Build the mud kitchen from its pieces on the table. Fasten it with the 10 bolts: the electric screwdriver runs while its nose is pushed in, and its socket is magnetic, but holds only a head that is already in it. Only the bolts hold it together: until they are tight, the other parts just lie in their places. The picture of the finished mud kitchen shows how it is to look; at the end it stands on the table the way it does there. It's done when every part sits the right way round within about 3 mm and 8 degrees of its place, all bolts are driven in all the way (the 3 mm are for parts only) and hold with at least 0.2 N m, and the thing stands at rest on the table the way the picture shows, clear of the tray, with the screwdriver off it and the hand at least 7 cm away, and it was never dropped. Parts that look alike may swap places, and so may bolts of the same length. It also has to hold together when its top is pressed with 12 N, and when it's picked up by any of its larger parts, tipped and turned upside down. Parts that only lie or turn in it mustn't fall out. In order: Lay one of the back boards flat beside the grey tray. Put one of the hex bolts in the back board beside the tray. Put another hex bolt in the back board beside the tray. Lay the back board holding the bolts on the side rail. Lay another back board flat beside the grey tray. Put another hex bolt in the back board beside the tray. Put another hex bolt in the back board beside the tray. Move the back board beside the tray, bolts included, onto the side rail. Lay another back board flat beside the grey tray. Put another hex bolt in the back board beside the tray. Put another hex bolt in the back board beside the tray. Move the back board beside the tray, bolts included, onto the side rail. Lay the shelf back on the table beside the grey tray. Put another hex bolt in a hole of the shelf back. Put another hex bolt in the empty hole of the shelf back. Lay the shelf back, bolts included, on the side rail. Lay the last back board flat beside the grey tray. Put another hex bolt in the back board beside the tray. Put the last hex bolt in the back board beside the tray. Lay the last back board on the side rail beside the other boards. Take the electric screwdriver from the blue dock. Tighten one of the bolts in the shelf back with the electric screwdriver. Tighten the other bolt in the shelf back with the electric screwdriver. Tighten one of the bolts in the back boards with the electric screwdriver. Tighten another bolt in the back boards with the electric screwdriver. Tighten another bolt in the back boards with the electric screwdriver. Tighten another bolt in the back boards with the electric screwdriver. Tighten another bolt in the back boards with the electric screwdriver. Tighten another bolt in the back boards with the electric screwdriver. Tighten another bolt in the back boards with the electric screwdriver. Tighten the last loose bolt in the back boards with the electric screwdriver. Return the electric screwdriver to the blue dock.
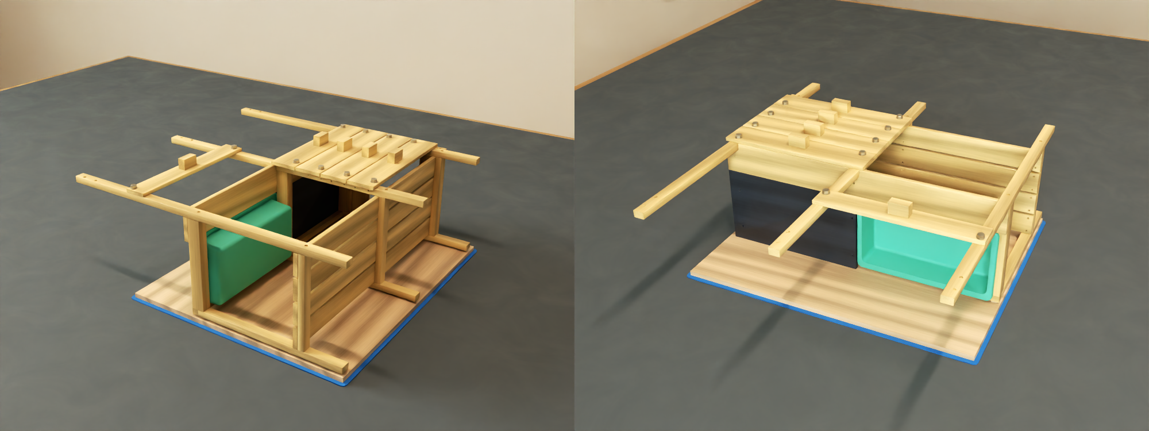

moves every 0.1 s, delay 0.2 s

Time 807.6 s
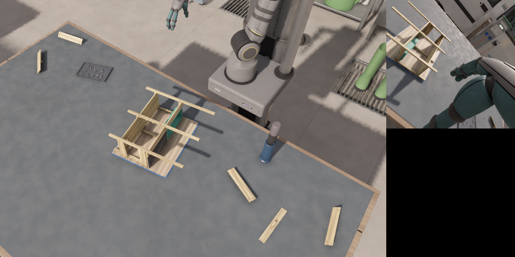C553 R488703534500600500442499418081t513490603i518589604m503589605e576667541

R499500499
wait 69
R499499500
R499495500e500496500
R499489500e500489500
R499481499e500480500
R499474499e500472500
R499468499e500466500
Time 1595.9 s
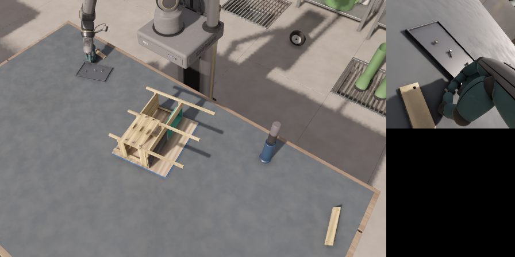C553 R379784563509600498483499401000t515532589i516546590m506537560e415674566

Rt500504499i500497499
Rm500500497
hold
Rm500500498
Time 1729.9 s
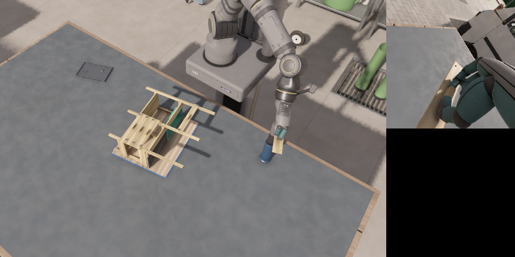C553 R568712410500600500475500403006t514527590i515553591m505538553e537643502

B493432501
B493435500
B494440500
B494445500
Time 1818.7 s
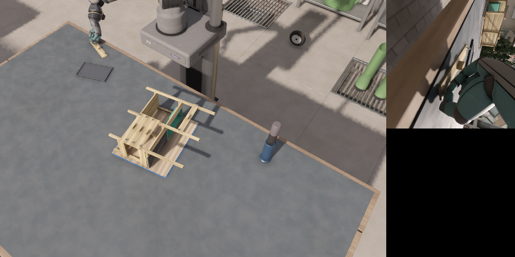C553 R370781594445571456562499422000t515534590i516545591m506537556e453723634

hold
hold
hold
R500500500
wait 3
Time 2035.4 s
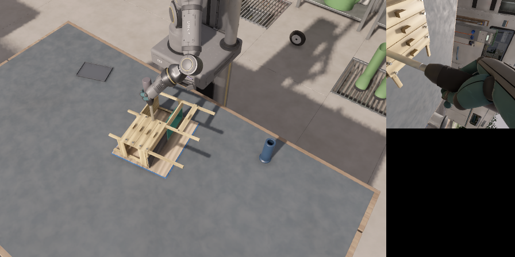C553 R460720455440564548442507419000t512541602i518545602m504532601e500641517

R500502498
hold
R501502498498500499500m500503503
hold
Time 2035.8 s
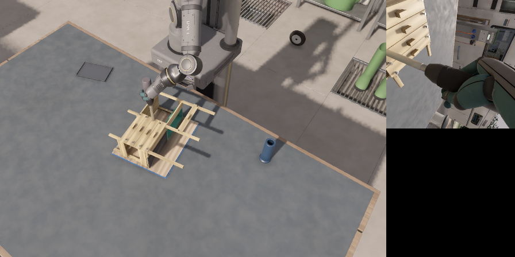C553 R460720455441564549441508419000t513541602i517545602m504532601e499641517

R501502498498500498500t510528482m500504503
hold
hold
hold
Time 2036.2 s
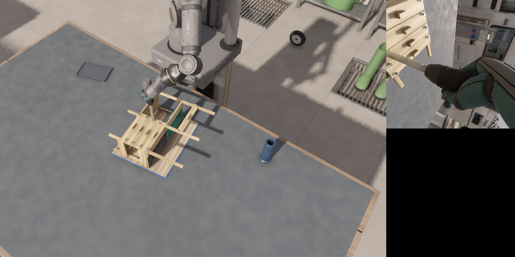C553 R460720455442565549441508419000t513541602i517545602m504531601e499641517

hold
R501502498498500498500
hold
hold
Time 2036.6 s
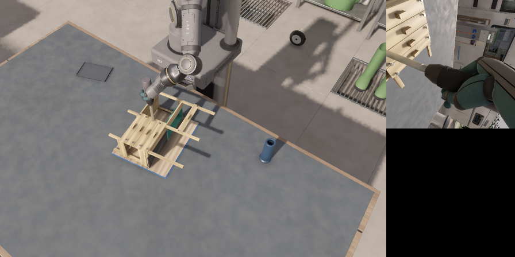C553 R460720455442565549441508419000t513541602i517545602m504531601e499641517

hold
hold
Rm500505503
hold
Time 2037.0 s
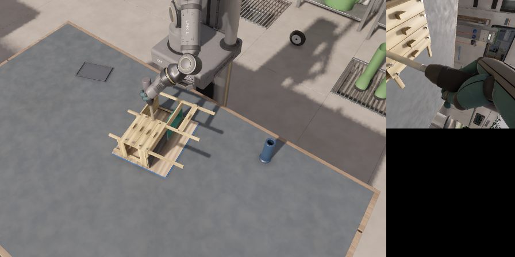C553 R460720455443566549441508420000t512541602i517545602m504531601e499640517

hold
Rt510526483i500481489m499506504
R500502498500499502500t510524486i500483491m499507505
R500501498503499505500t510522488i500484492
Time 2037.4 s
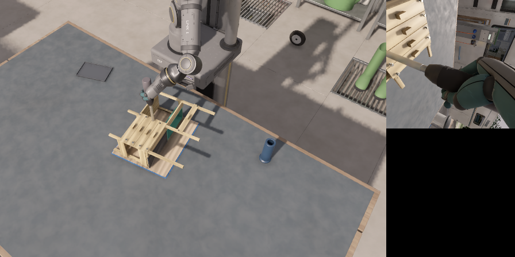C553 R460720455443566549441508420000t512541602i517545602m504531601e499640517

R501501498505500507500t510520489i500486493
R501501499505500508500i500486493m499508505
R500501500506500508500t509519490i500487494
R499501500506500508500i498487493m500505503
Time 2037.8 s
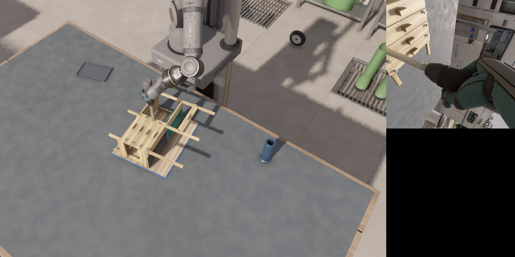C553 R460720454438560551441508420000t513540602i517546603m504532602e500641515

R499501500505500506500t508517491m501495496
Rt509517492i500487494
Rt509517492i501487495m501496497
Rt509517491i501487494m501499499
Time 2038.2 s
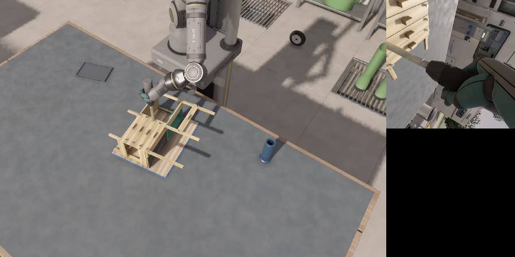C553 R460719454433551554440507420000t513541602i516547603m503535603e502643512

hold
R499501500
R499493500t507516492
R498483500i498486494
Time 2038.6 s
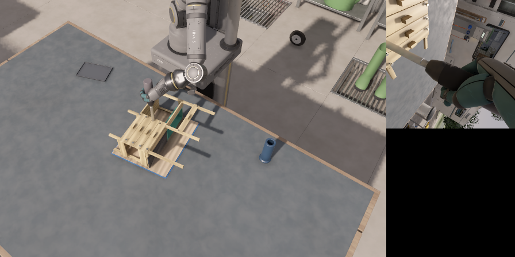C553 R460719455433551554440507420000t515541602i519547603m505535602e503644512

R498482501
R499488501i497486493
hold
Rm499499500
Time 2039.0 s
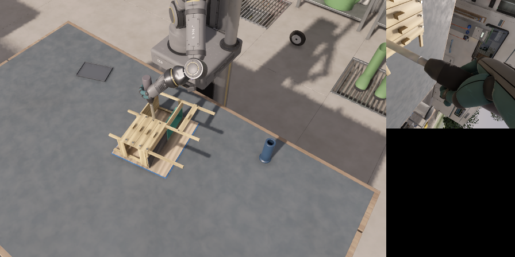C553 R460714455433550555440508420000t516541603i520546603m505535602e502642514

Ri501488495m500498499
hold
Rt506516492
Rt505516492i501487494
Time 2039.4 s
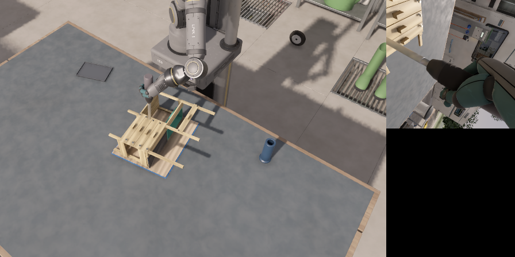C553 R460714455433550555440508420000t515540603i515547603m504534602e502642515

hold
Rt504516492
hold
hold
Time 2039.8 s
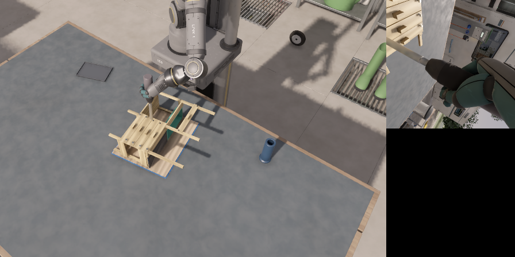C553 R460714455433550555440508420000t516540603i518547603m505534602e502642514

hold
hold
Rt504516492
hold
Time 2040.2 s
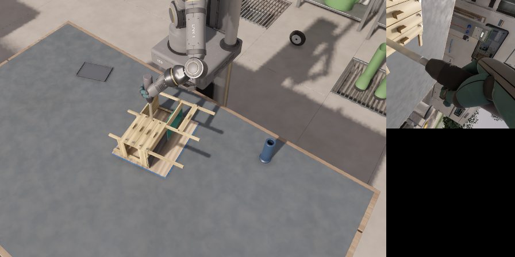C553 R460714455433550555440508420000t515540603i518547603m505534602e502642514

Rt503515493
Rm500498499
hold
R497499502500500499500m500498498
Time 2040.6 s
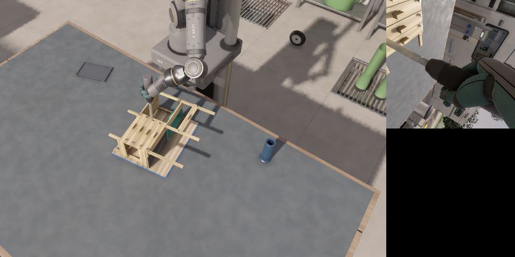C553 R460714455433550555440508420000t515540603i518547603m505534602e502642514

R494498503500500498500m500498499
R490498506501500497500m500498499
R487498507501500496500
R487498508502500496500m500499499
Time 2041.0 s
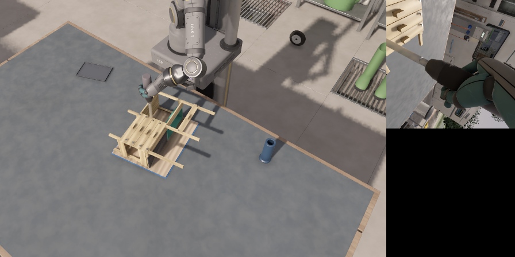C553 R459714455434551555441508420000t514540603i518547603m504532601e501642515

R488499507501500496500
R492500505501500497500
R495500502t503515493
Rm500498499
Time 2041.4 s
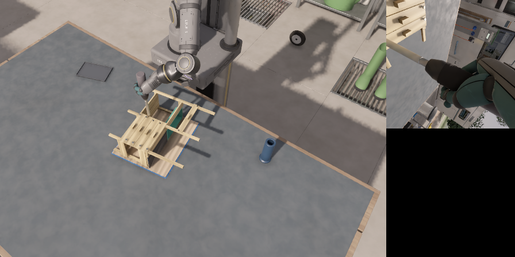C553 R455714458436552556441513420000t514540603i518547603m504532601e499640517

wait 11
Rt503514493
Rm500498498
hold
hold
Rm500498499
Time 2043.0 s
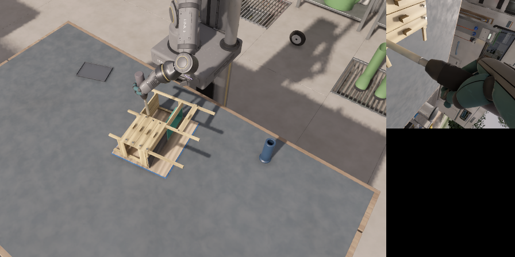C553 R454714458436553556441514420000t514541603i518547603m504532600e498640518

hold
hold
Rt502514494
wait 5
R498500501499500502500
R498500501497500504500
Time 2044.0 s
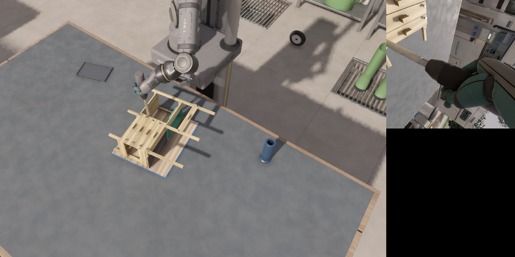C553 R454714458436553556441514420000t513540603i518546603m504532600e498640518

R498500500497500504500
hold
hold
hold
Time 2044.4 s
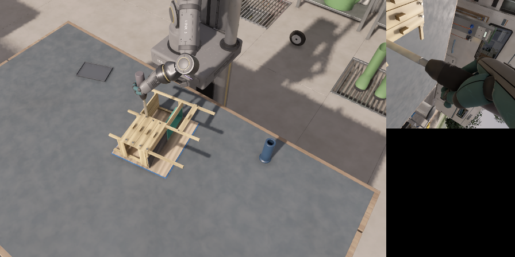C553 R453714458434552555441509420000t513540603i518546603m504532600e499640517

R499499501500500500500
hold
hold
hold
hold
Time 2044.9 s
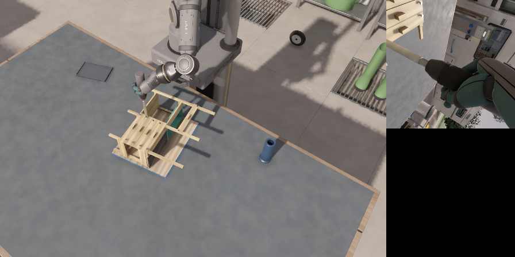C553 R453714458434551555441509420000t513540603i518546603m504531600e499640517

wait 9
Rm500497498
hold
hold
hold
hold
hold
hold
R499500500
R499503500t502514494
R499505500
R499505501
R499504501t502514493
R499503501
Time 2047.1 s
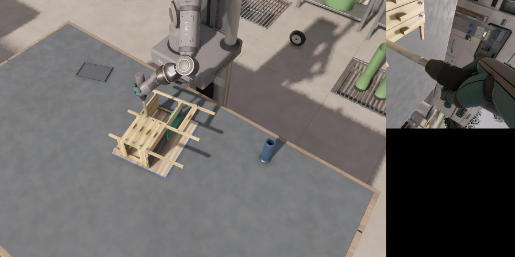C553 R453715458434551555441509420000t513540603i518546603m504531600e499641517

R499502500
R499501500
R499502500
hold
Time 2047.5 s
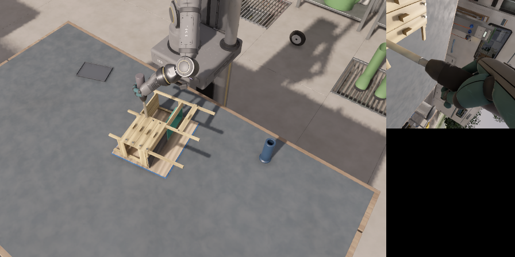C553 R453717458434551555441509420000t513540603i518546603m504531600e499641516

R499503500
hold
Rm500498499
R499502501
R499503501
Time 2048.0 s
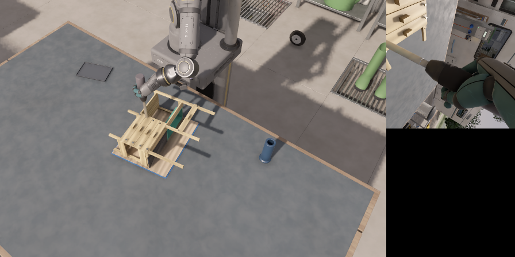C553 R453717458434552555441509420000t513540603i518546603m504531600e500641515

hold
R499503500
R500504500t502513494
hold
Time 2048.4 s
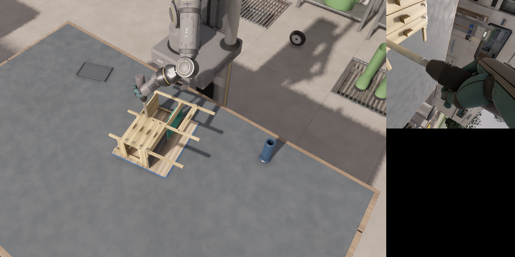C553 R453718458434552555441509420000t513540603i518546603m504531600e500641515

hold
R499502501
hold
hold
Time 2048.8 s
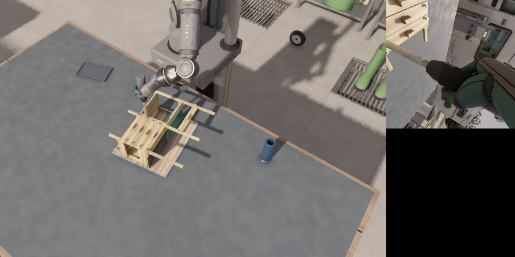C553 R454718458434552555441509420000t513540603i518546603m504531600e500642515

hold
Rt503516493i499487494m500497498
R499502500500500499500t504524486i499482490m501494495
R499502500499500498500t504526485i499481490
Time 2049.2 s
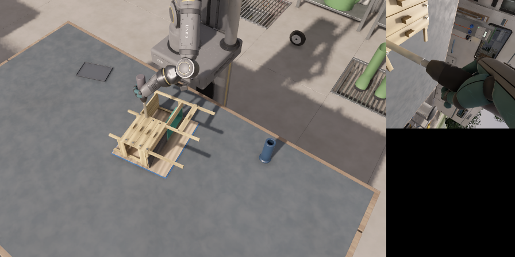C553 R454718458434552555441509420000t513540603i518546603m504531600e500641515

R499503500498500497500
R498502500498500497500t506525485m501494496
R498502500498500497500i500482490
R499502500498500497500
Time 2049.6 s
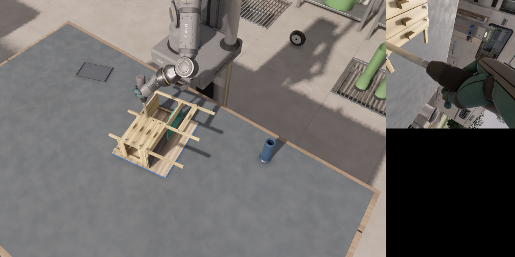C553 R454719458435554554441509420000t511541602i517545602m505530599e499641516

R499502500498500497500
R500502499498500497500
R499502499498500497500
R500503499498500496500t507525485
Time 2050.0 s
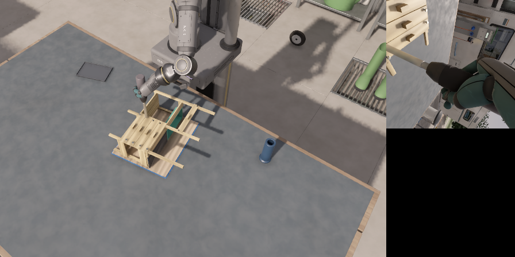C553 R454719458437558552441509420000t511541602i517545602m505530599e499641517

R500503500497500496500
R500502500497500496500
R500502499497500497500
R500502499497500497500
